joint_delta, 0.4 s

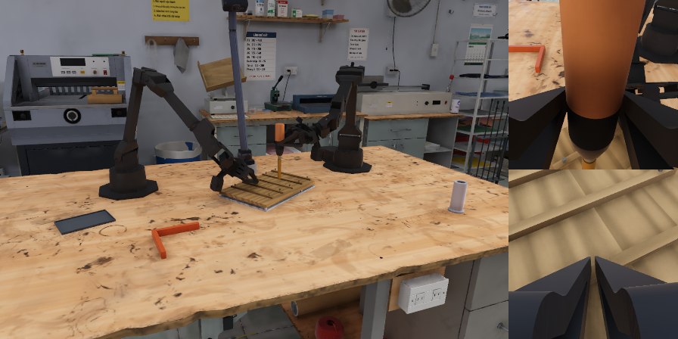R joints 54 16 121 84 31 -115, 240 -40 803, -10 74 -67, 99 14 0, 3. L joints 44 11 108 93 45 66, 324 14 960, -4 -95 -31, -100 4 0, 30. Camera 1417 -471 1230, -90 33 -29, 34 94 1

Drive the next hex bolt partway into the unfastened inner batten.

L500500500500500500490
